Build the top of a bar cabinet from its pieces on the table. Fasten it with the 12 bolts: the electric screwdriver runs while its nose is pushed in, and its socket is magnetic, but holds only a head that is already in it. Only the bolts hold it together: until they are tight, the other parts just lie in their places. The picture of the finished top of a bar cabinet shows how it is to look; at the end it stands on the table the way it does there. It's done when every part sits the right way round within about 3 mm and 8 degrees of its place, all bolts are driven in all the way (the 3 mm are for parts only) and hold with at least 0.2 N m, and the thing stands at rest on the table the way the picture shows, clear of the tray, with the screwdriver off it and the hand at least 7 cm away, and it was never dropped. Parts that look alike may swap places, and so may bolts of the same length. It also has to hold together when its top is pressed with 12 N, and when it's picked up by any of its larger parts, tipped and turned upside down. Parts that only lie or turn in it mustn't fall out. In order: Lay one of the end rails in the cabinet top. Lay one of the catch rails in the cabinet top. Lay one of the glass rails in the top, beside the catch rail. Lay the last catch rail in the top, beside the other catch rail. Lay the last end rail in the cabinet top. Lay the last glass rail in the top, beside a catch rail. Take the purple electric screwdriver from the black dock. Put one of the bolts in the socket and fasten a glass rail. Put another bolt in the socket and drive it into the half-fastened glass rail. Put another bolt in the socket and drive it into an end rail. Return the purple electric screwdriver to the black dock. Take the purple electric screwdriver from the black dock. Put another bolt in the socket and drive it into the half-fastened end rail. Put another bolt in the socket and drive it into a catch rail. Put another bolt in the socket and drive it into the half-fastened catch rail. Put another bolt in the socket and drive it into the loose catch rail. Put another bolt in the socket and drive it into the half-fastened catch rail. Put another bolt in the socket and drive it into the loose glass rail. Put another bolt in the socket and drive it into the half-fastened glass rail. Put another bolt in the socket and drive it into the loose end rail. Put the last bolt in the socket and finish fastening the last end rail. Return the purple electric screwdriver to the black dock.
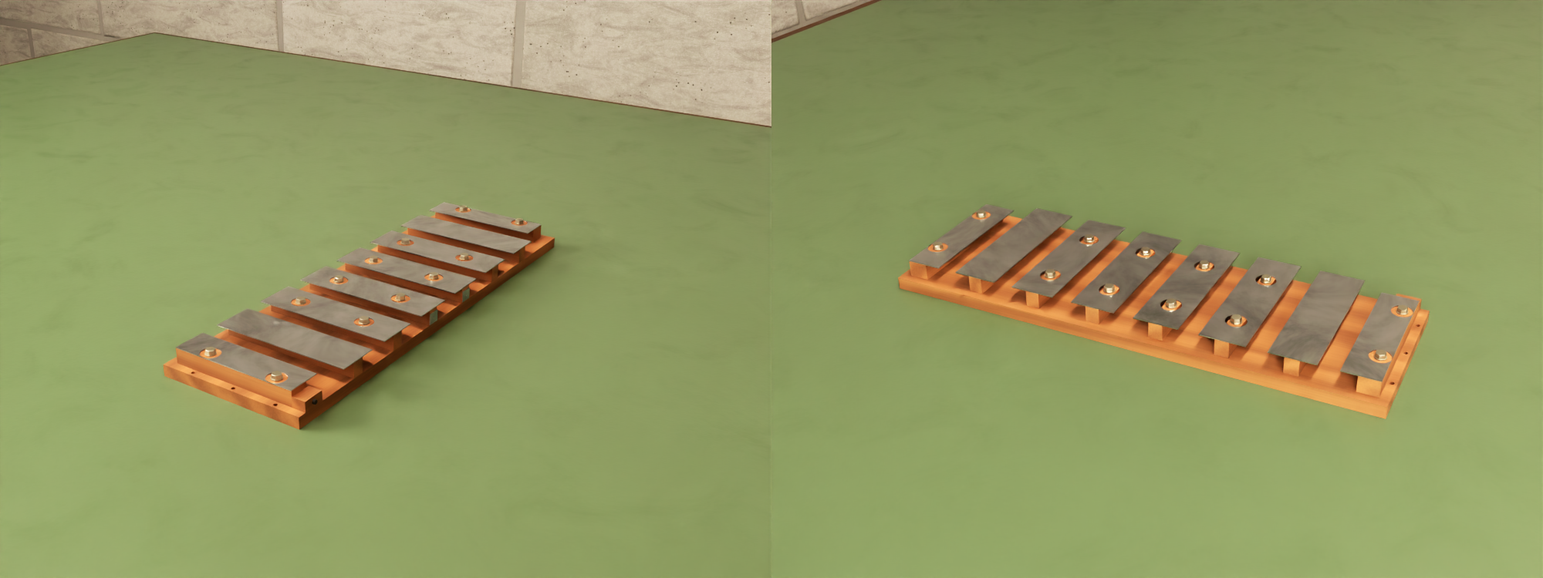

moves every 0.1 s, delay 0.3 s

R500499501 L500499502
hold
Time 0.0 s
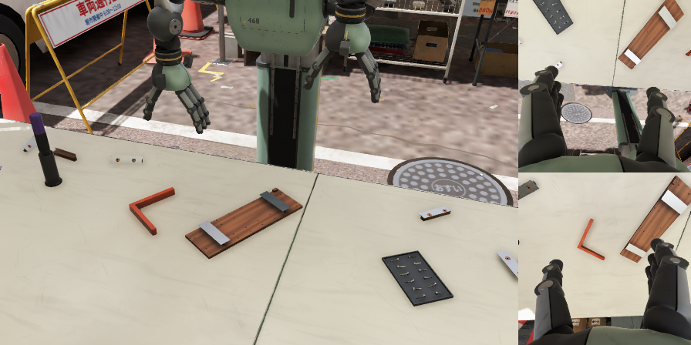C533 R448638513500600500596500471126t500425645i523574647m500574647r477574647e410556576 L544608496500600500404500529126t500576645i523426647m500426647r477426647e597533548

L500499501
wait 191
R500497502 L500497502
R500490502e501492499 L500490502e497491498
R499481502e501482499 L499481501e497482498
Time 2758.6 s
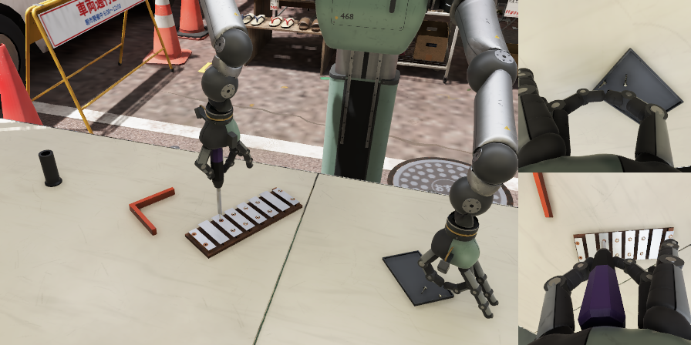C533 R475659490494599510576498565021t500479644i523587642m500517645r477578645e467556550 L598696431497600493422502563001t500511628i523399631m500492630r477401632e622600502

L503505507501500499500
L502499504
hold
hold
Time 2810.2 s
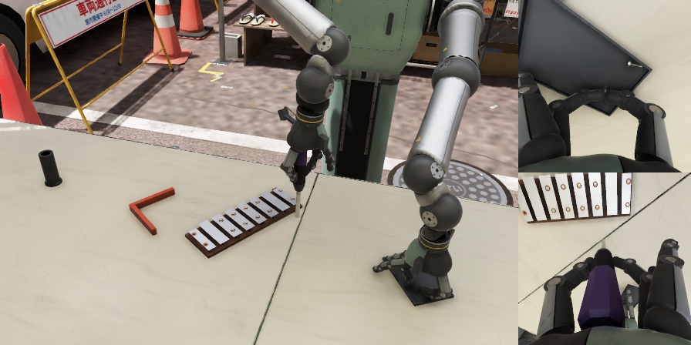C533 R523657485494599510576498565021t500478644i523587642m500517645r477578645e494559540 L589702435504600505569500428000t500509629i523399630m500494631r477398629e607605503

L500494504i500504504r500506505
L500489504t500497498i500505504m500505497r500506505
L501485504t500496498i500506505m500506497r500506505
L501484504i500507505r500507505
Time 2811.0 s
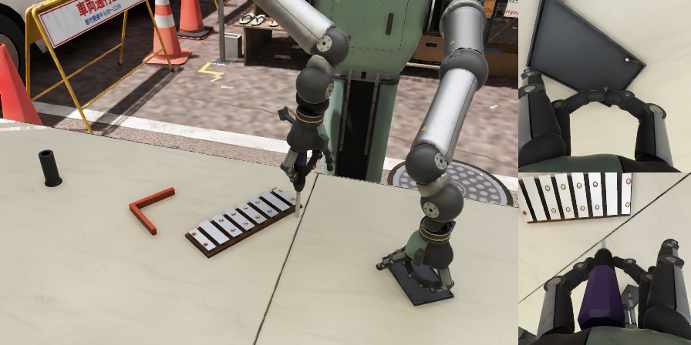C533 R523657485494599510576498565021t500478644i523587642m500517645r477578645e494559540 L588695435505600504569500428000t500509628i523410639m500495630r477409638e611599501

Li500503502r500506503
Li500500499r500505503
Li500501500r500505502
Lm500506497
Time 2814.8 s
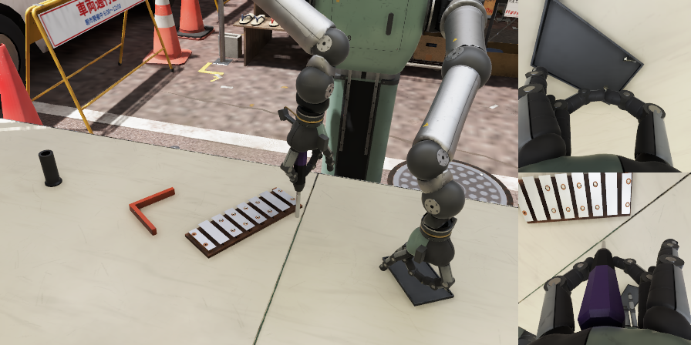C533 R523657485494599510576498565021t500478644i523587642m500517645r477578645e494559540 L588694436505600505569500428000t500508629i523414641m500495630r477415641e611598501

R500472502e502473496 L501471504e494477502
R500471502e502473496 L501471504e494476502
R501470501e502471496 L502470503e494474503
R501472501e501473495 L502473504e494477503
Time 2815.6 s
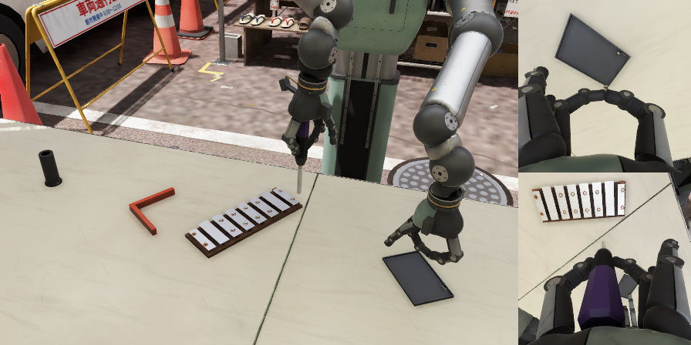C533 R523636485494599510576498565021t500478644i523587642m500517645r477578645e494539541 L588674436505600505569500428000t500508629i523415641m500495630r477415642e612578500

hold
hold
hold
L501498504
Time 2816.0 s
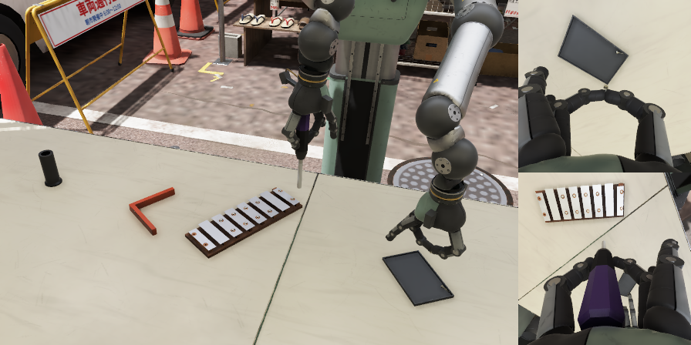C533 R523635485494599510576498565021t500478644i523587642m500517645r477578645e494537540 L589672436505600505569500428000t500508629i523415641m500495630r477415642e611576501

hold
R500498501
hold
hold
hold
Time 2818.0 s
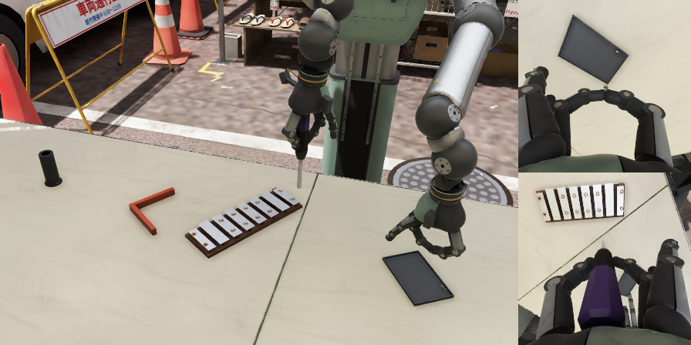C533 R523635485494599510576498565021t500478644i523587642m500517645r477578645e494537540 L588672435505600504569500428000t500508629i523415641m500495630r477415642e611576501

R509501498500502500500 L493493512500485509500
R511502497500503500500 L489496517501476515500
R513504496499504501500 L483500522504468520500
R514505495499504501500 L480504524508463524500
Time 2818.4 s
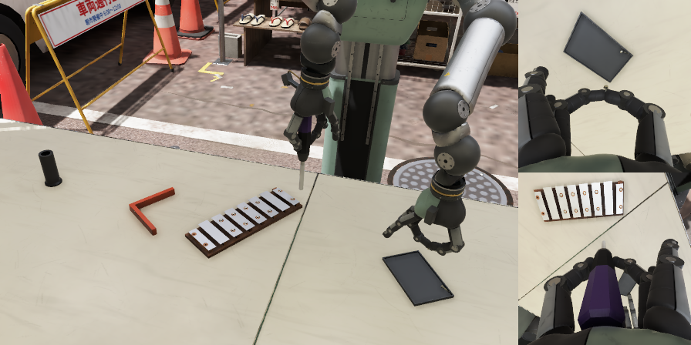C533 R526636484494599510577498564021t500478644i523587642m500517645r477578645e496538539 L586670438496600504577506437000t500508629i523415641m500495630r477415642e622572499

R513504494500504500500 L478507524512461526500
R513504494500504500500 L478509525516461527500
R513505495500503500500 L477510525521463528500e542544521
R513505495499502500500 L476511526525466528500
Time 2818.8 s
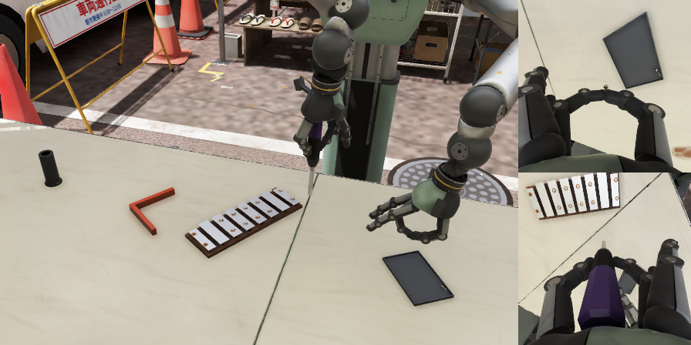C533 R531638481494599510580499560021t500479644i523587642m500517645r477578645e500540537 L578671446467594503592533478000t500508629i523415641m500495631r477415642e644577499

R513503495 L476511526528468528500
R514503495 L476513527531471528500
R515501495 L476514527533475528500r500501500
R515500496 L475516528536479529500t500497498i500503502m500506496r500503502
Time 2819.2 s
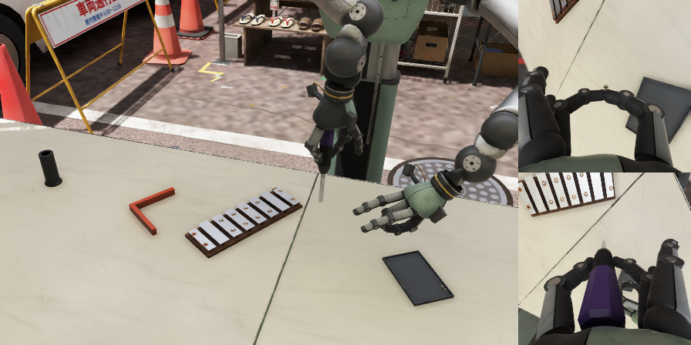C533 R538641478494599510583499556021t500479644i523587642m500517645r477578645e508544534 L566675457427568501560564548000t500508629i523415641m500495631r477415642e666601511

R514501496 L475516528539483529500i500505503r500505502
R511503497500501500500 L477513525537487527500i500505503r500505502
R508503498 L479510523533492524500i500504502r500504502
R505503499 L483507518526496519500r500502501
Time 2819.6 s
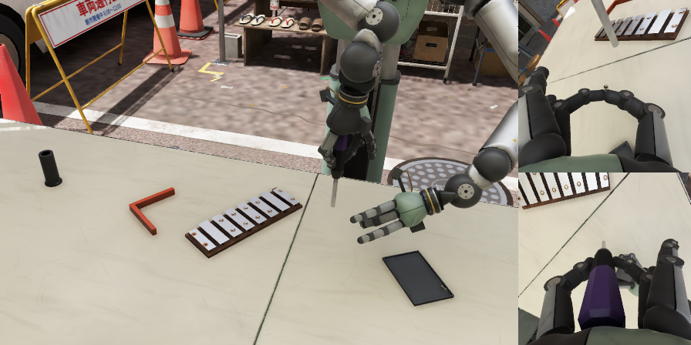C533 R545642475494599510583499556021t500479644i523587642m500517645r477578645e516547532 L555680467405532500514541590000t500507629i523417643m500495630r477417643e666622524

R502503501 L487505513518498513500i500502501
R500503502 L492503508511499507500
R500502502 L496501505504499503500
R500501502
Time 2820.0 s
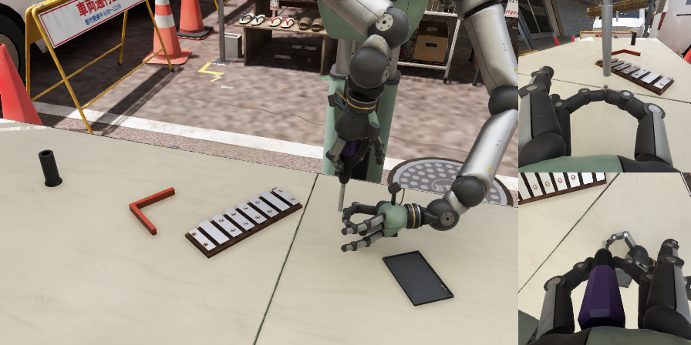C533 R548644474494599510583499556021t500479644i523587642m500517645r477578645e520549532 L548683474400503499499504600000t500507628i523421645m500495630r477421645e655635532

L500499502500500500500
hold
hold
L499499501
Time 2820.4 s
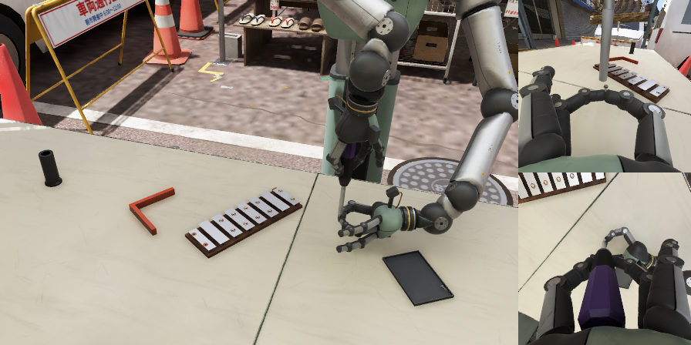C533 R548646474494599510583499556021t500479644i523587642m500517645r477578645e520550531 L547683475400500498498500600000t500507628i523422645m500495630r477422645e654636533

Lr500501500
hold
hold
hold
hold
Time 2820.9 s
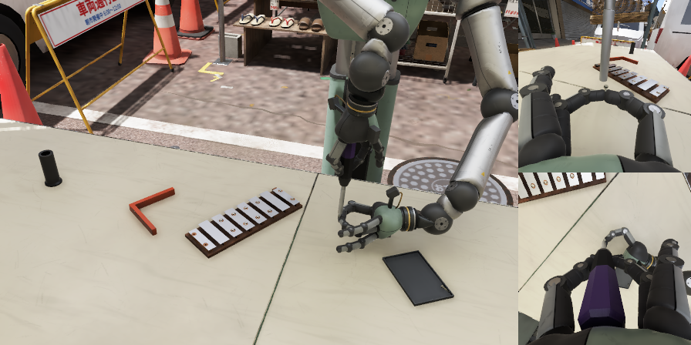C533 R548646474494599510583499556021t500479644i523587642m500517645r477578645e520550531 L547683475400500498498500600000t500507628i523422645m500495630r477423645e654636533

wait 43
R500499503500501500500
R500500504
R500500505500502500500
R499499504 Lt500498499m500507496
hold
hold
Lm500506496
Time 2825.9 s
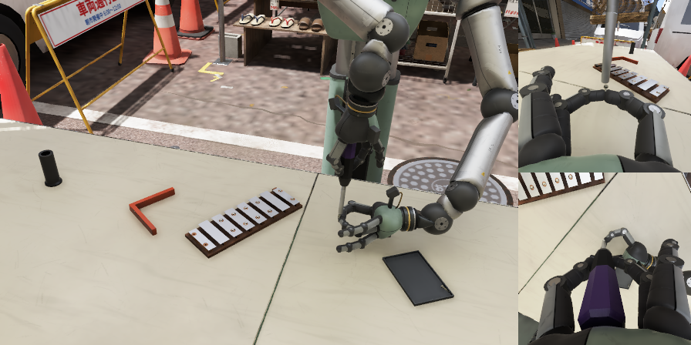C533 R548646475494599510584499554021t500479644i523587642m500517645r477578645e519550531 L547683475400500498498500600000t500507628i523422645m500495630r477423645e654636533

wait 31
Rt500524489
Lm500506495
hold
hold
hold
hold
hold
hold
hold
hold
hold
hold
hold
hold
hold
hold
hold
R499499503500501501500
R499500503500503501500
R499502503499503500500
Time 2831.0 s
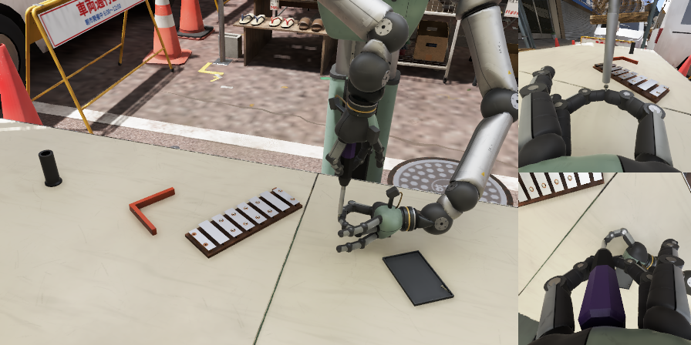C533 R548646475494599510584499554021t500479644i523587642m500517645r477578645e519550531 L547683475400500498498500600000t500508629i523422645m500495630r477423645e654636533

R499503502
R499502502
hold
Rm500467483
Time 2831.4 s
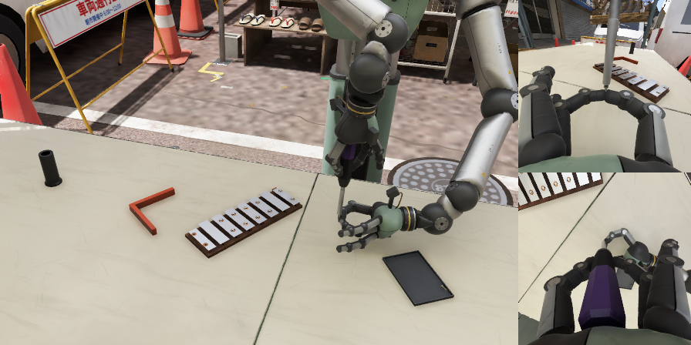C533 R548648475494599510586500551021t500479644i523587642m500517645r477578645e518551531 L547683475400500498498500600000t500508629i523422645m500495630r477423645e654636533

hold
hold
Rm500467482
hold
hold
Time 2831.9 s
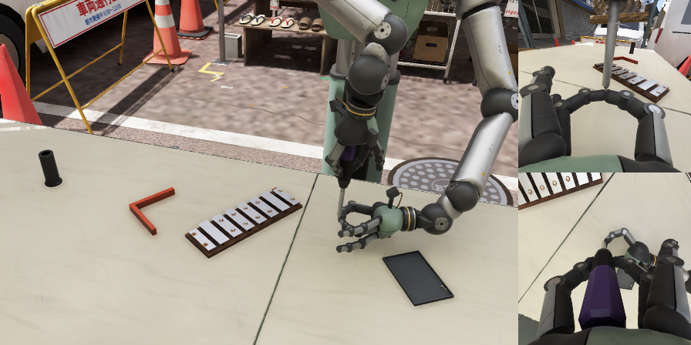C533 R548648475494599510586500551021t500479644i523587642m500517645r477578645e518551531 L547684475400500498498500600000t500508629i523422645m500495630r477423645e654636533

Lm500507495
hold
Rt500523490
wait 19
R499498502
R499497502
R499496502
R499496502501501500500
hold
R500497502
hold
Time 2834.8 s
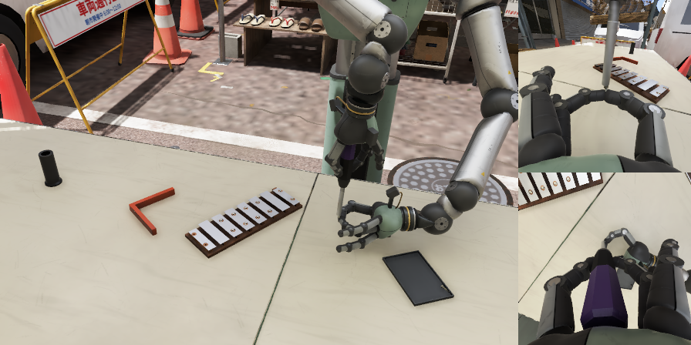C533 R548647475494599511586500551021t500479644i523587642m500517645r477578645e519551531 L547683475400500498498500600000t500508629i523422645m500495630r477423645e654636533

R499498502
hold
hold
hold
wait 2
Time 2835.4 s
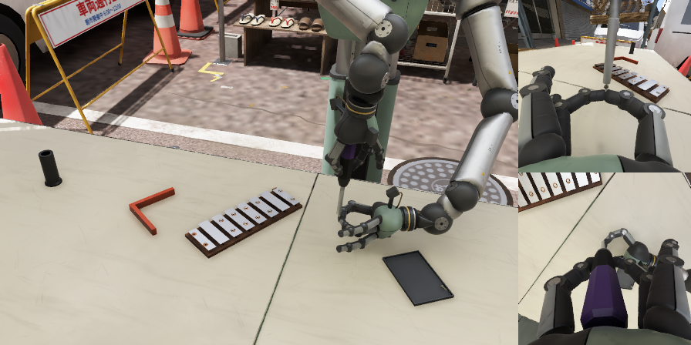C533 R548647475494599511586500550021t500479644i523587642m500517645r477578645e519551531 L547683475400500498498500600000t500508629i523422645m500495630r477423645e654636533

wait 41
Rm500466481
hold
hold
R500499502
R500500502
R500501502
R500501502
R499501502
hold
R499499502
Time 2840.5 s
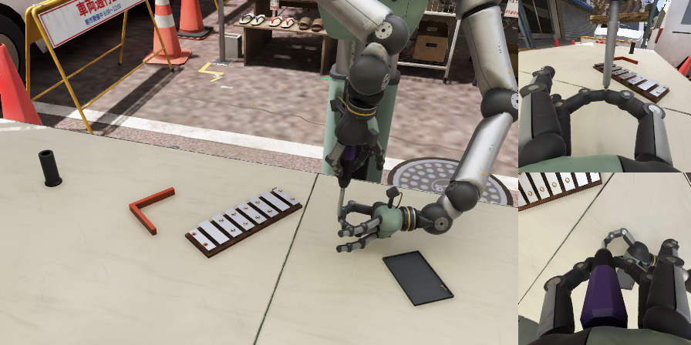C533 R548648475494599511586500550021t500479644i523587642m500517645r477578645e520552531 L547684475400500498498500600000t500508629i523422645m500495630r477423645e654636533

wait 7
Lt500498499
hold
hold
hold
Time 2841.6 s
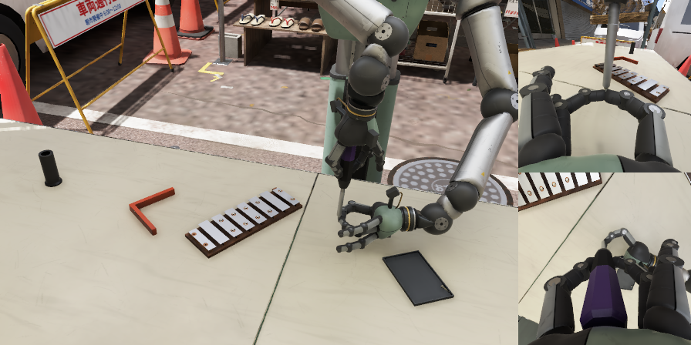C533 R548648475494599511586500550021t500479644i523587642m500517645r477578645e520552531 L547684475400500498498500600000t500508629i523422645m500495630r477423645e654636533

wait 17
R499498502
R499497502500499499500
R499496501500498499500
R499496501500497499500
R499497501500495499500
R498498501500495499500
R499498502
R499498502500499500500
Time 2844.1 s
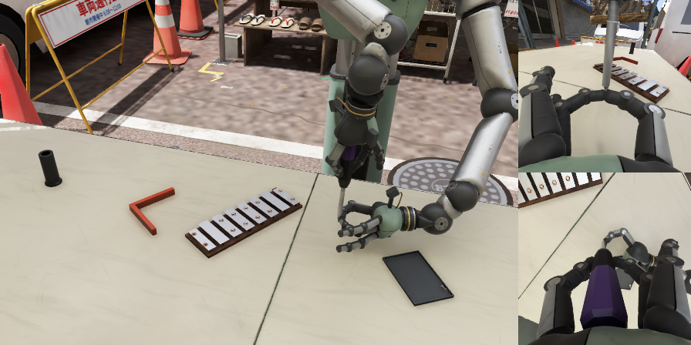C533 R548647475495599511585498553021t500479644i523587642m500517645r477578645e519551531 L547683475400500498498500600000t500508629i523422645m500495630r477423645e654636533

hold
hold
hold
hold
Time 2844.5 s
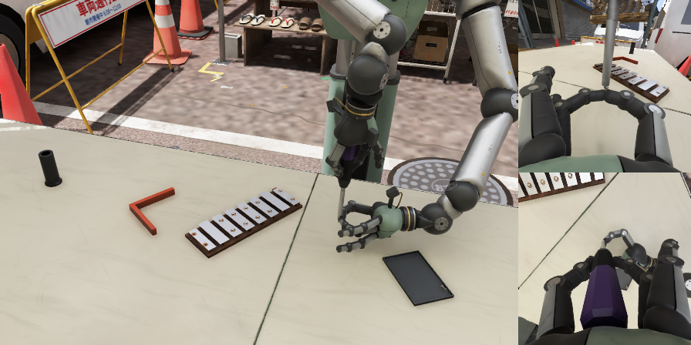C533 R548647475495599511582498557021t500479644i523587642m500517645r477578645e519551531 L547683475400500498498500600000t500508629i523422645m500495630r477423645e654636533

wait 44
R499499503
R499500503
R499501503
R499501502
R499500502
hold
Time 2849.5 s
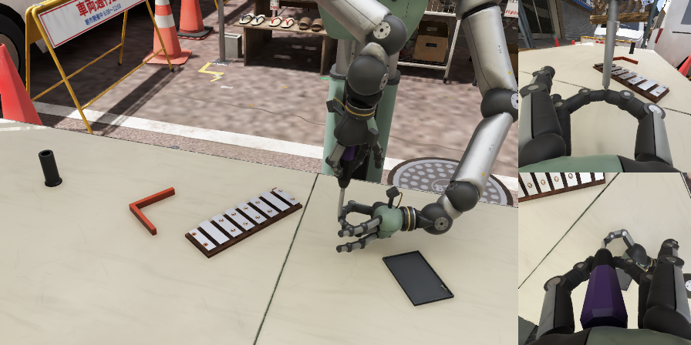C533 R548648475495599511582498557021t500479644i523587642m500517645r477578645e519551531 L547683475400500498498500600000t500508629i523422645m500495630r477423645e654636533

hold
Lt500498499i500499499m500505496r500499500
Lt500497498i500497499m500504498r500497499
Lt500496498i500498499r500498500
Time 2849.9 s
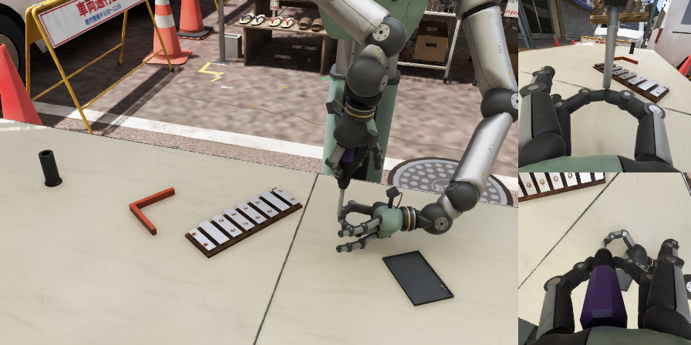C533 R548648475495599511582498557021t500479644i523587642m500517645r477578645e519552531 L547683475400500498498500600000t500508629i523422645m500496629r477423645e654636533

Li500501500
Li500502500r500502501
Li500501500m500505497
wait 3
Li500501501
hold
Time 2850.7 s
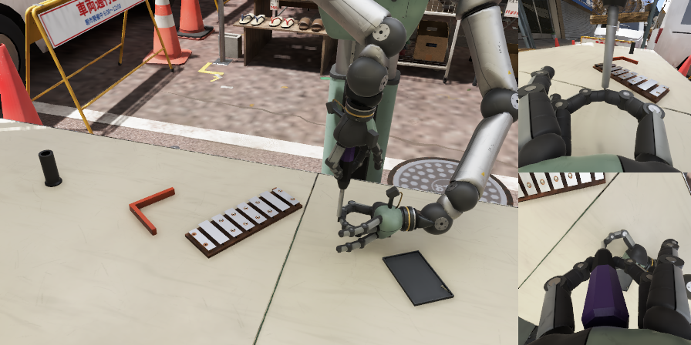C533 R547648475495599511582498557021t500479644i523587642m500517645r477578645e519552531 L547683475400500498498500600000t500507628i523422645m500496630r477422645e654636533

hold
hold
hold
Rm500466480
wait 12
R499499502
R499500502
hold
hold
R499497503
R499496503
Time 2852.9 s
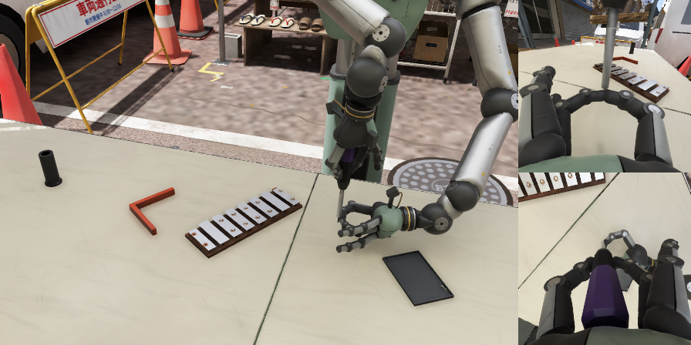C533 R547649475495599511582498557021t500479644i523587642m500517645r477578645e519552531 L547683475400500498498500600000t500507628i523423645m500496630r477422645e654636533

Li500499499m500504498
Lm500505497r500499499
Lr500499500
hold
Lr500501500
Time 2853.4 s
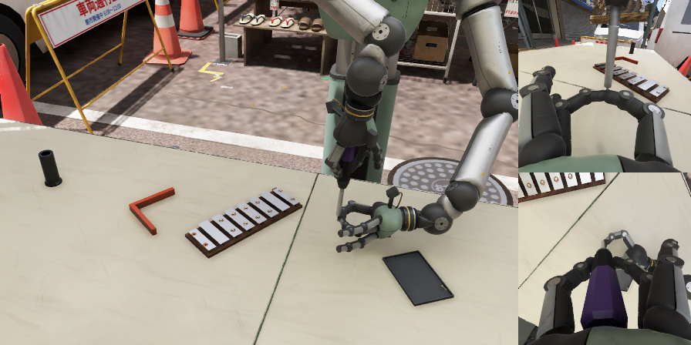C533 R547648475495599511582498557021t500479644i523587642m500517645r477578645e519551531 L547683475400500498498500600000t500507628i523423645m500496630r477422645e654636533

hold
Li500501501
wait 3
R499497502
R499495502
R500494502
R500494502
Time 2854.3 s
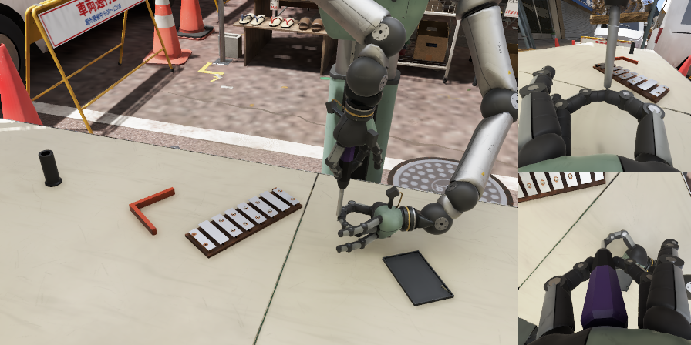C533 R547648475495599511582498557021t500479644i523587642m500517645r477578645e519551531 L547683475400500498498500600000t500507628i523423645m500496630r477423645e654636533

R499494502
R499495502
R499496502t500522491
hold
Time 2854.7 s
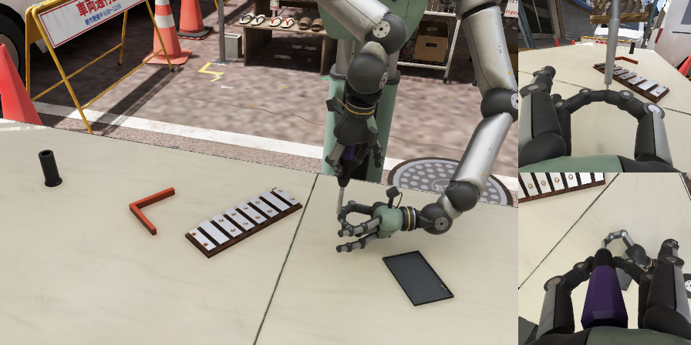C533 R547647475495599511582498557021t500479644i523587642m500517645r477578645e519550531 L547683475400500498498500600000t500507628i523423646m500496630r477423645e654636533

hold
hold
hold
hold
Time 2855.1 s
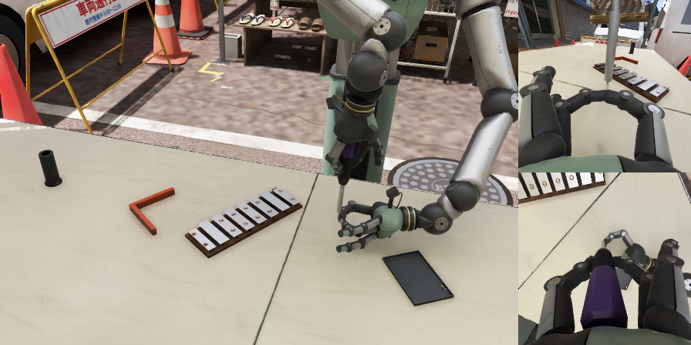C533 R547646475495599511582498557021t500479644i523587642m500517645r477578645e519550531 L547683475400500498498500600000t500507628i523423646m500496630r477423645e654636533

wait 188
Lt500498499i500496498m500503498r500496498
Lt500502500i500486492m500498500r500488494
Lt500505500i500480488m500494500r500483490
Li500485491m500493501r500485491
Li500488491r500488492
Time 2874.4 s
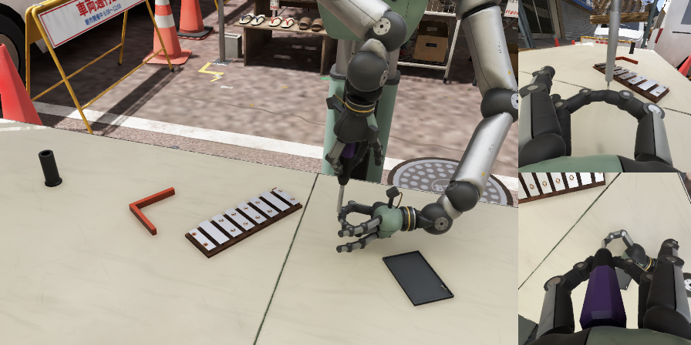C533 R547646475495599511582498557021t500479644i523587642m500517645r477578645e519550531 L547683475400500498498500600000t500507628i523421645m500496630r477421644e654636533

Lt500502501i500492494r500492494
Lr500493495
hold
R497497502 L502499501t500501500
